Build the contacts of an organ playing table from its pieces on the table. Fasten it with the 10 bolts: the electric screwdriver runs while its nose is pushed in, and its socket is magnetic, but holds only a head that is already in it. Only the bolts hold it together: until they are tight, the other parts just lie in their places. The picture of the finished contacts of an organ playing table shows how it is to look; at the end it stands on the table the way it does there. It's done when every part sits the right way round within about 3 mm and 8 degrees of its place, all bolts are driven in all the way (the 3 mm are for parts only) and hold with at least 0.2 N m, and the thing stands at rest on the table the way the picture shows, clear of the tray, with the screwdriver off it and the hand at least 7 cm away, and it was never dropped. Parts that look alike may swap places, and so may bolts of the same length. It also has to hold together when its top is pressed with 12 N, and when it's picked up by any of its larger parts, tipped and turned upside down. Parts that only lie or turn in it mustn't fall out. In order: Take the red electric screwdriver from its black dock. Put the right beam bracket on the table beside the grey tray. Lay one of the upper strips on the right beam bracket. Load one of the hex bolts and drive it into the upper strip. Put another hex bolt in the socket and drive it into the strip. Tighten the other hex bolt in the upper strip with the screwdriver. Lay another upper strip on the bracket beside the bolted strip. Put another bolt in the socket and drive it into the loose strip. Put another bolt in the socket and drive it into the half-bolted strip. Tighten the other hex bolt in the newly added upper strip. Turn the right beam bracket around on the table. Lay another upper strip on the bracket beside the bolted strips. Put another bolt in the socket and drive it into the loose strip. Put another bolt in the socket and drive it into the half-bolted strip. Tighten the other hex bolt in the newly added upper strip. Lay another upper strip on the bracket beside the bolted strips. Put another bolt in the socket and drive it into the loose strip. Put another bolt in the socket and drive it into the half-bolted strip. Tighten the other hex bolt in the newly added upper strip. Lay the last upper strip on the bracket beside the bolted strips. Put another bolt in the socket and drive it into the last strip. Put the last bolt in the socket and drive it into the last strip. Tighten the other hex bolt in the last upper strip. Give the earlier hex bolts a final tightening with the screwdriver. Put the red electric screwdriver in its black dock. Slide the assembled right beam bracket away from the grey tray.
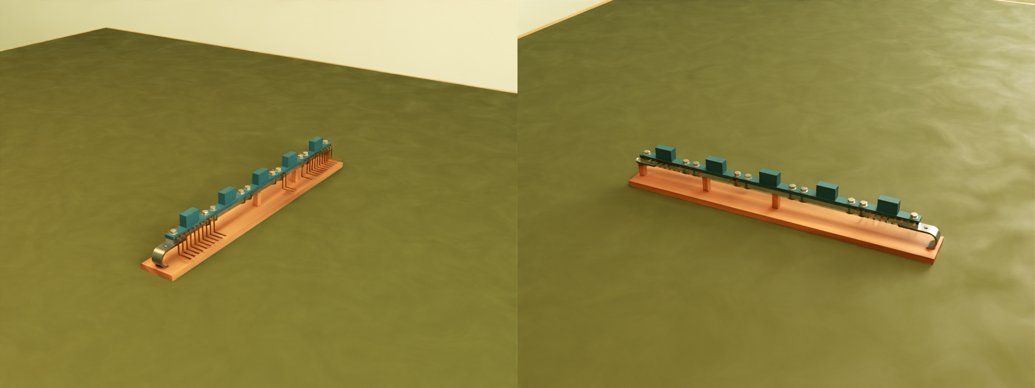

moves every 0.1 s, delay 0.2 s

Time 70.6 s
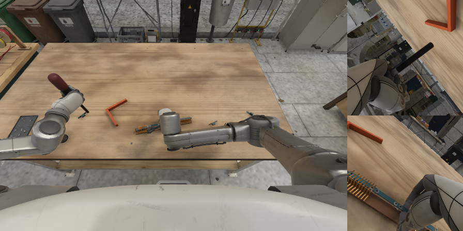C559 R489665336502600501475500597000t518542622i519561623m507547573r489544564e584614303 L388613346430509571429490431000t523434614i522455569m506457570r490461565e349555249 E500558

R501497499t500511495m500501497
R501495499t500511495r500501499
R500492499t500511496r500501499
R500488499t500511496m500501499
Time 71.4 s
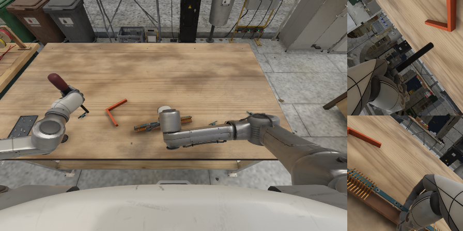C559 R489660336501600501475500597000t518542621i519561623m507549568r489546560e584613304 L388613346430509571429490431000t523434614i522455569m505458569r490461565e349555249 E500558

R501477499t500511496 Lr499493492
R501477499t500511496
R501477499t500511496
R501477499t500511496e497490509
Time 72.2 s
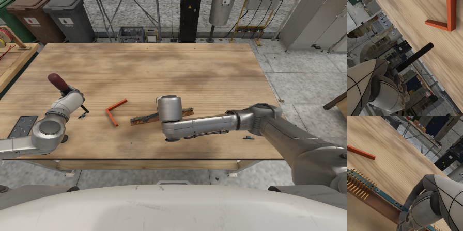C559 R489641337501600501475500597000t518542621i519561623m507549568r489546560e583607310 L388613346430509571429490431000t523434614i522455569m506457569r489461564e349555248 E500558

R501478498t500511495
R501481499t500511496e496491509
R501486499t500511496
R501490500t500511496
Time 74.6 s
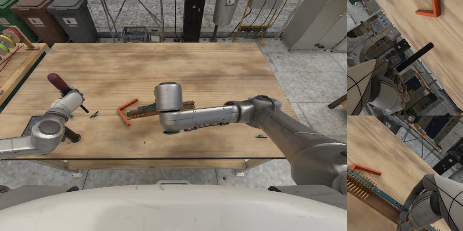C558 R485630342501600501476500597000t518542621i519561623m507549568r489546560e578604320 L385615353431509572428490432000t523434614i522455569m506457569r489461564e346556256 E500558

Rt499511495 B497548498
Rt499511495 B497551498
Rt499511495 B497554498
Rt499511496 B497556498
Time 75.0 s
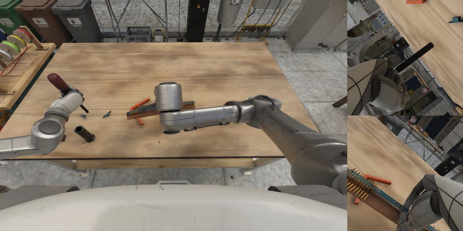C558 R485629340501600501475500597000t518542621i519561623m507549568r489546560e579603318 L384614350430509571428490431000t523434614i522455569m506457569r489461564e347556252 E500558

Rt499511496 B497559498
Rt499511496 B497561498
Rt499511496 B496563498
Rt499511496 B496565498
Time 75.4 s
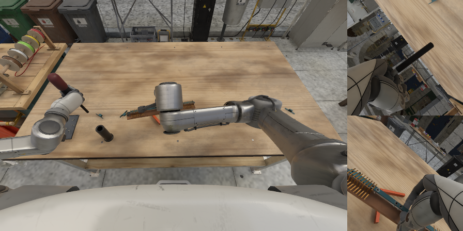C558 R483630339501600501475500597000t518542621i519561623m507549568r489546560e577604317 L382615349431509571428490431000t523434614i522455569m506457569r489461564e345557252 E500558

Rt499511496 B496566497
Rt499511495 B496567497
Rt499511495 B496568497
Rt499511495 B497569498
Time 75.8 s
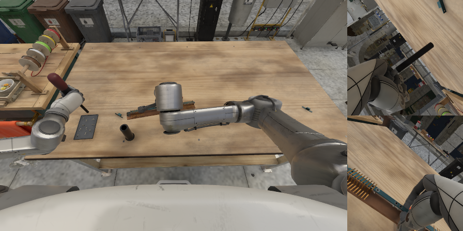C558 R485629340502600501477500597000t518542621i519561623m507549568r489546560e579603317 L384614352432509573427490433000t523434614i522455569m506457569r489461564e346555256 E500558

Rt499511496 B497569498
Rt499511496 B496569497
Rt499511496 Li500496494 B496568497
Rt499511496 B496568497
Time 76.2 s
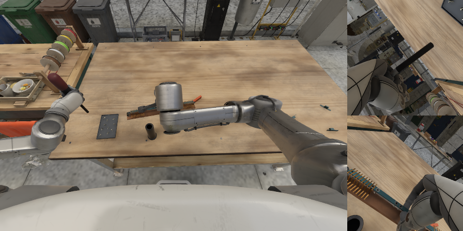C558 R483628340502600501475500597000t518542621i519561623m507549568r489546560e578602318 L382613350431509571428490431000t523434614i522455569m506457569r489461564e346554253 E500558

Rt499511496 B496567498
Rt498511496 B496566498
Rt498511495 B497564498
Rt498511495 B497562497
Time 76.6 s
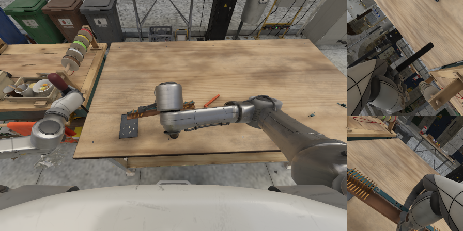C557 R482627339502600501475500597000t518542621i519561623m507549568r489546560e577601318 L381612349430509571428490431000t523434614i522455569m506457570r489461564e345554252 E500558

Rt498511495 B497561497
Rt498511496 B497558498
Rt498511496 B497556498
Rt498511496 Lr500492494 B497553498
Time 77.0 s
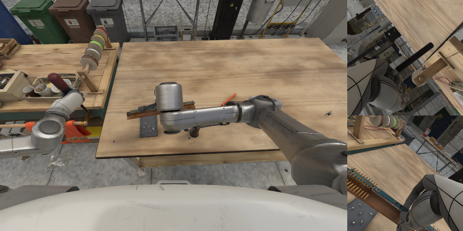C558 R484629340502600501476500597000t518542621i519561623m507549568r489546560e578603318 L383614351431509572428490432000t523434614i522455569m506457570r489461564e346556254 E500558

Rt498511496 B497550498
Rt498511496 B497547498
Rt498511495 B497544498
Rt498511495 Lr499493493 B498540499
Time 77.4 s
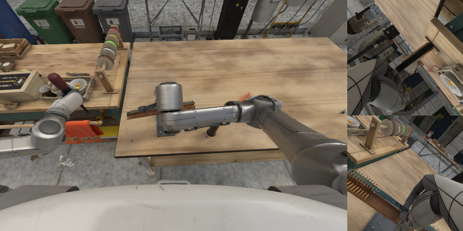C558 R486626340502600501475500597000t518542621i519561623m507549568r489546560e580600318 L385611350430509571428490431000t523434614i522455569m506457570r490460565e348553253 E500558

Rt498511495 B498536499
Rt498511496 Lm500492495 B498532499
Rt498511496 B498527499
Rt498511496 Lr499493492 B499523499
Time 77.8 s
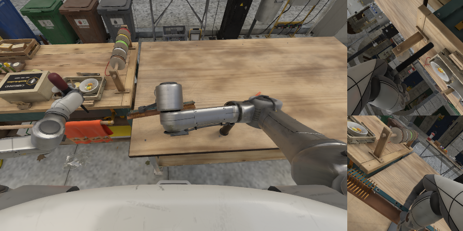C558 R483631340502600501477500597000t518542621i519561623m507549568r489546560e576605317 L382616352432509572427490432000t523434614i522455569m506457570r490461565e343558255 E500558

Rt498511496 B499520499
Rt498511496 B499516499
Rt498511495 B499511499
Rt498511495 B500506500
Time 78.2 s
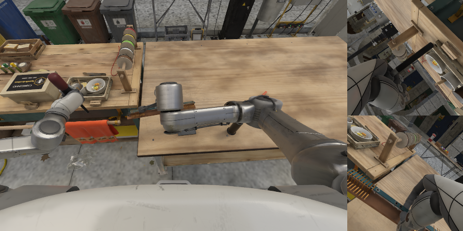C559 R487629337502600501476500597000t518542621i519561623m507549568r489546560e579603314 L386614348431509572428490432000t523434614i522455569m506458569r489461565e346556251 E500558

Rt498511495
Rt498511496
Rt498511496
Rt498511496
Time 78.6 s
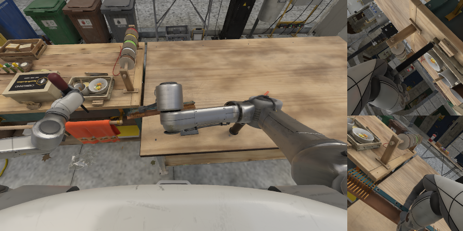C558 R487627344502600501476500597000t518542621i519561623m507549568r489546560e578601321 L386612354431509572428490432000t523434614i522455569m506458569r489461565e346553257 E500558

Rt498511496 Lm500491496
Rt498511496
Rt498511495
Rt498511495
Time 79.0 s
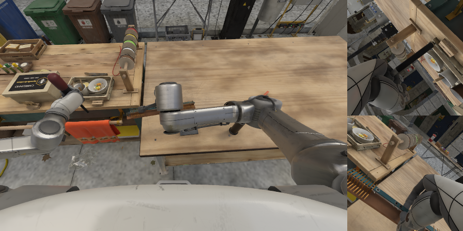C557 R488628346502600501476500597000t518542621i519561623m507549568r489546560e579602323 L387613356431509572428490431000t523434614i522455569m506457569r489461565e347555259 E500558

Rt498511495
Rt498511496
Rt498511496
Rt498511496 Lr500493492
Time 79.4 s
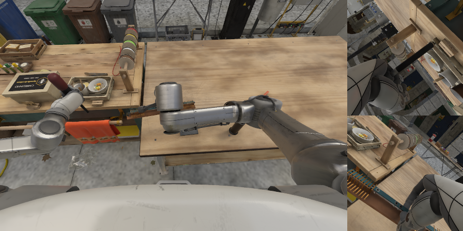C557 R488628346502600501476500597000t518542621i519561623m507549568r489546560e579602323 L387613356431509572428490431000t523434614i522455569m506457570r489461565e347555259 E500558

Rt498511496
Rt498511496
Rt497511495
Rt497511495
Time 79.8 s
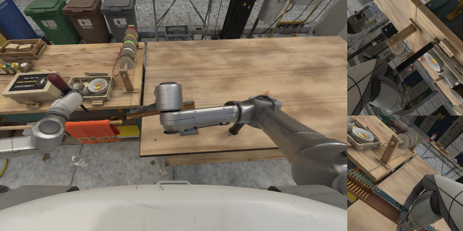C557 R488628346502600501476500597000t518542621i519561623m507549568r489546560e579602323 L387613356431509572428490431000t523434614i522455569m506457569r490461564e347555259 E500558

Rt497511495 Li499497493
Rt497511496 Lr499493493
Rt497511496
Rt497511496
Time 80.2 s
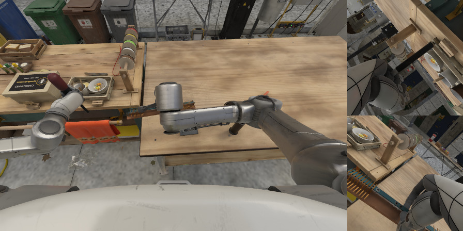C557 R488628346502600501476500597000t518542621i519561623m507549568r489546560e579602323 L387613356431509572428490431000t523434614i522455569m506457569r490461564e347555259 E500558

Rt497511496
Rt497511495
Rt497511495
Rt497511495 Li500497494
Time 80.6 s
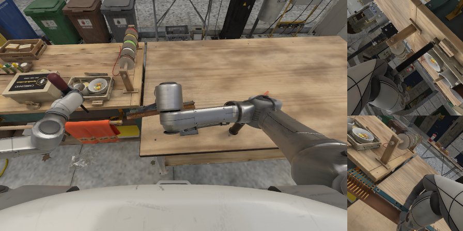C557 R488628346502600501476500597000t518542621i519561623m507549568r489546560e579602323 L387613356431509572428490431000t523434614i522455569m506457569r490461564e347555259 E500558

Rt497511496
Rt497511496
Rt497511496
Rt497511496
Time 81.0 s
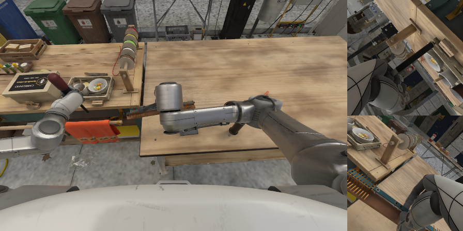C557 R488628346502600501476500597000t518542621i519561623m507549568r489546560e579602323 L387613356431509572428490431000t523434614i522455569m506457569r490461564e347555259 E500558

Rt497511496
Rt497511495 Lm499492496
Rt497511495
Rt497511495 Lr499492494
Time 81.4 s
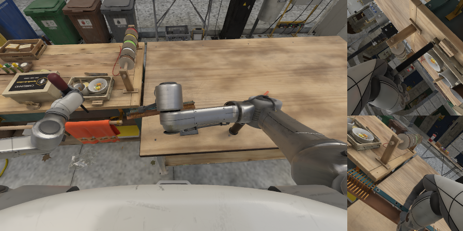C557 R488628346502600501476500597000t518542621i519561623m507549568r489546560e579602323 L387613356431509572428490431000t523434614i522455569m506457569r490461564e347555259 E500558

Rt497511496i502488494
Rt497511496
Rt497511496
Rt497511495 Lr500493493
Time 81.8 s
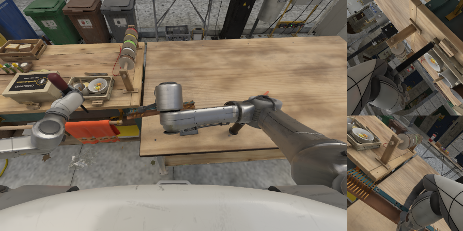C557 R488628346502600501476500597000t518542621i519561623m507549568r489546560e579602323 L387613356431509572428490431000t523434614i522455569m505457570r489460565e347555259 E500558

Rt497511495
Rt497511495
Rt497511496 Lm500492495r499493492
Rt497511496
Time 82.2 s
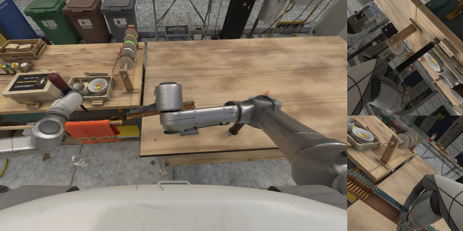C557 R488628346502600501476500597000t518542621i519560623m507549568r489546560e579602323 L387613356431509572428490431000t523434614i522455569m505457570r490460565e347555259 E500558

Rt497511496
Rt497512495 Lm501492496
Rt497512495
Rt497512495 Li501496494
Rt497511496
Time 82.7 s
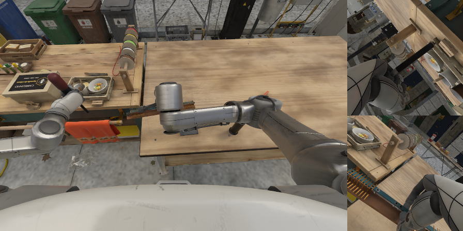C557 R488628346502600501476500597000t518542621i519560623m507549567r489546560e579602323 L387613356431509572428490431000t523434614i522455569m506458569r489461564e347555259 E500558

Rt497511496
Rt497512496
Rt497512495 Lm499491496r500493493
Rt497512495 Li500496494
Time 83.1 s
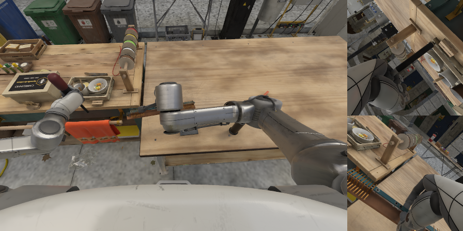C557 R488628346502600501476500597000t518542621i519560623m507549567r489546560e579602323 L387613356431509572428490431000t523434614i523455568m506458569r489461564e347555259 E500558

Rt497512495
Rt496512495
Rt496512495 Li499497494
Rt496512495
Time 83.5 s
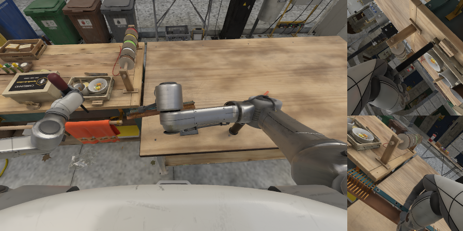C557 R488628346502600501476500597000t518542621i519560623m507549567r489546560e579602323 L387613356431509572428490431000t523434614i523455569m506457569r490461564e347555259 E500558

Rt496512495
Rt496512495
Rt496512496
Rt496511496
Rt496512495 Lr499493493
Rt496512495
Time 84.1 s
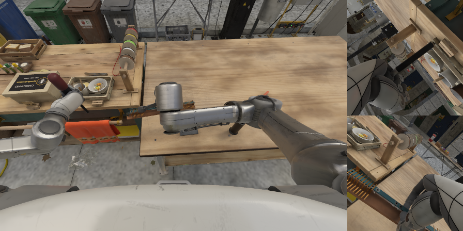C557 R488628346502600501476500597000t518542621i519560623m507549567r489546560e579602323 L387613356431509572428490431000t523434614i522455569m506457569r490461564e347555259 E500558

Rt496512495
Rt496512495
Rt496512495
Rt496512495
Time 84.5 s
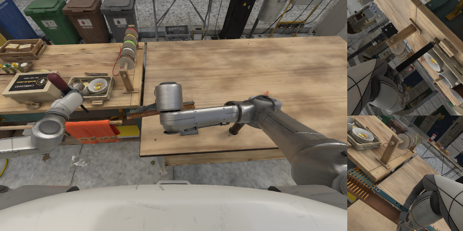C557 R488628346502600501476500597000t518542621i519560623m507549567r489546560e579602323 L387613356431509572428490431000t523434614i522455569m506457569r489461564e347555259 E500558

Rt496512495
Rt496512495 Li500497494
Rt496512495
Rt496512495
R502500501t496512496 Lm500492496
R504502506t496512496
R507505513t496512495
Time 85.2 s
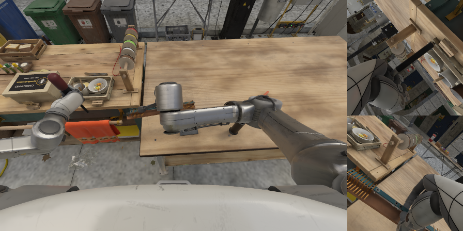C557 R488628346502600501476500597000t518542621i519560623m507549567r489546560e579602323 L387613356431509572428490431000t523434614i522455569m506457569r489461564e347555259 E500558

R511509520500501500500t496512495
R513513525t496512495
R514515528t496512495
R514515528501501501500t496512495e514496498
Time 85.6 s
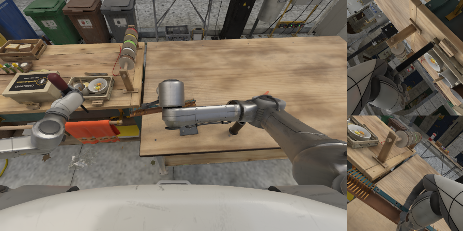C557 R491631351502600500476500597000t518542621i519560623m507549567r489546560e582601323 L387613356431509572428490431000t523434614i522455569m506457569r489461564e347555259 E500558

R514515528t496512495
R514516527t496512495
R514518526t496512495
R513520525501501501500t496512495
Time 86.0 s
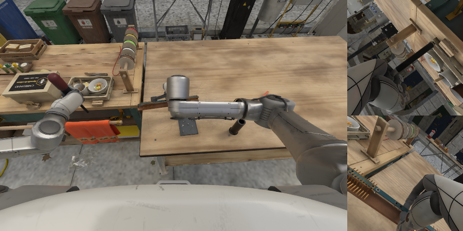C557 R496638364502600500477500597000t518542621i519560623m507549567r489546560e588600322 L387613356431509572428490431000t523434614i522455569m506457569r489461564e347555259 E500558

R512522524t496512495
R511524522t496512495e501502498
R510526518501501500500t496512495
R507526512t496512495
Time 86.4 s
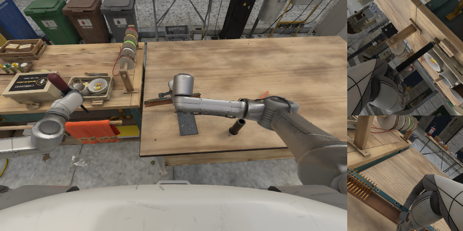C557 R501648375501600500478500598000t518542621i519560623m507549567r489546560e591601320 L387613356431509572428490431000t523434614i522455569m506457569r489461564e347555259 E500558

R503524506t496512495
R501518502t495512495
R501512500t495512495
R501509499t495511495
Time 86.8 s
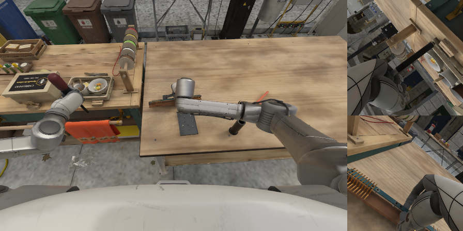C557 R504659382502600500479500598000t518542621i519560623m507549567r489546560e590604318 L387613356431509572428490431000t523434614i522455569m506457569r489461564e347555259 E500558

R501506499t495512495
R501504499t495512496
R501503499t495512496e499499502
R501503499t495512495 Lr499493492
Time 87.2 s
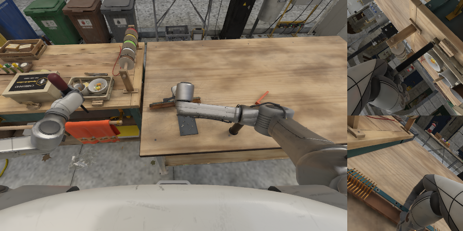C557 R504664382502600501479500598000t518542621i519560623m507549567r489546560e589606317 L387613356431509572428490431000t523434614i522455569m506457569r489461564e347555259 E500558

Rt495512495
Rt495512495
Rt495512495
R501499499t497506498i501494497
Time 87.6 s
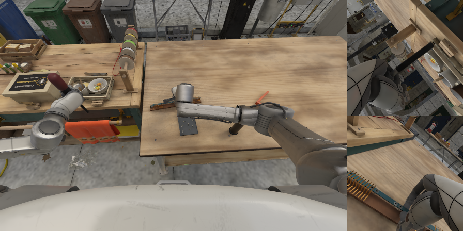C557 R504665382502600501479500598000t518542621i519560623m507549567r489546560e589606317 L387613356431509572428490431000t523434614i522455569m506457569r489461564e347554259 E500558

Rt500500499i500499500
Rt500499500i500501500
hold
Rt500499500i500501500
Ri500501500 Lm501492495r500493493
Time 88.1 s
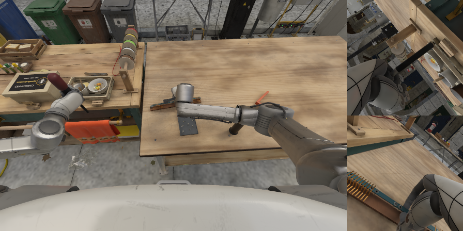C557 R504665382502600501479499598000t518540621i519562623m507549567r489546560e589606317 L387613356431509572428490431000t523434614i522455569m506457569r489461564e347555259 E500558

Rt499496500i499505500m500500501r500500501
Rt499492500i499507500m500499506r500498505
Rt498491500r500499506
Rt499495500m500500506r500499507 Li500497495
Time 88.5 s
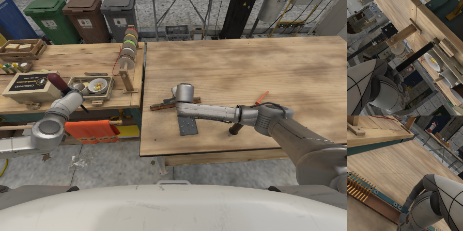C557 R504665382502600501479499598004t517537622i519565623m507549568r489546560e589606317 L387613356431509572428490431000t523434614i522455569m507458569r490461564e347555259 E500558

Rt500499500m500500506r500499506 Lm499492496
Rm500499506r500499505
Rr500499503 Lr499493493
Rm500500502
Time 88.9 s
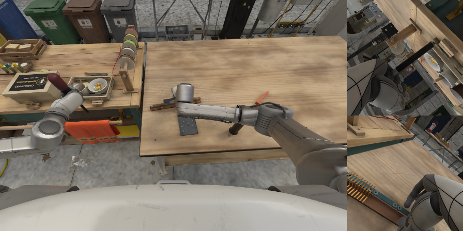C557 R504665382502600501479499598012t516531622i518569623m507548576r489544569e589606317 L387613356431509572428490431000t523434614i522455569m506458569r490461564e347555259 E500558

Rm500500501
Lm500491496
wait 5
R501497499
R501494499
R501491499
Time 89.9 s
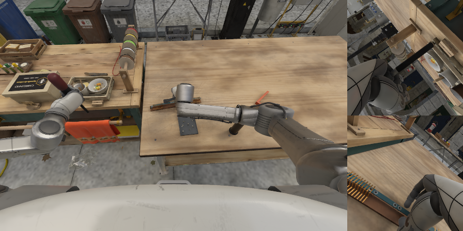C557 R504665382502600501479499598011t517531622i518570623m507547580r489543571e589606317 L387613356431509572428490431000t523434614i522455569m506457569r490461564e347555259 E500558

R501489499 Lr499492494
R501486499
R501483499
R501482499
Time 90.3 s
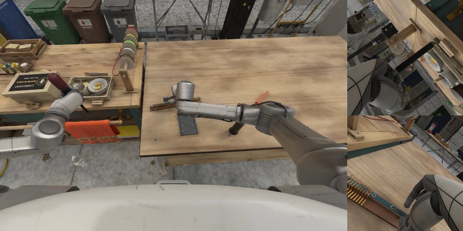C557 R504662382502600501479499598011t517531622i518570623m507547580r489543571e590605317 L387613356431509572428490431000t523434614i522455569m506457569r489461565e347555259 E500558

R500484499 Lr499493493
R500487499
R501491499
hold
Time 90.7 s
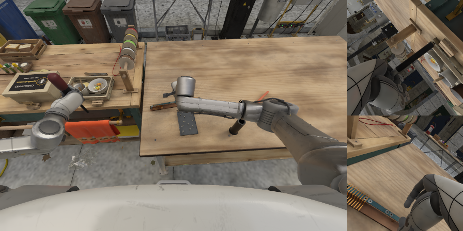C557 R504655382501600501479499598011t517531622i518570623m507547580r489543571e591602319 L387613356431509572428490431000t523434614i522455569m506457570r489460565e347555259 E500558

Lr499493492
Li500497494
hold
hold
hold
Lr500493492
Lm499492495
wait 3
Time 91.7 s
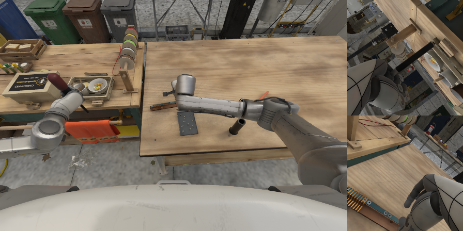C557 R504653382502600501479499598011t517531622i518570623m507547580r489543571e591602319 L387613356431509572428490431000t523434614i522455569m506457569r490461564e347555259 E500558

hold
hold
Lr499493493
Lm500491496
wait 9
Li499497495
hold
hold
Lm501491496r500492494
hold
hold
Li500497494m500492496
Lr499493493
hold
hold
Lm499492496
Lr499493492
hold
hold
hold
hold
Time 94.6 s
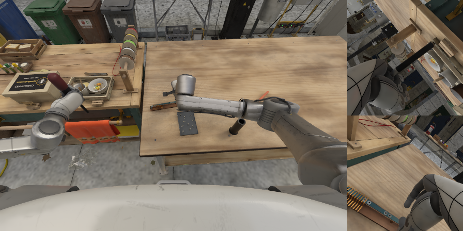C557 R504653382502600501479499598011t517531622i518570623m507547580r489543571e591602319 L387613356431509572428490431000t523434614i522455569m506457570r489461564e347555259 E500558

hold
Lm500492495
hold
hold
Li501497494
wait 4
Lr500493493
Li499497495
Lm500491496
hold
hold
hold
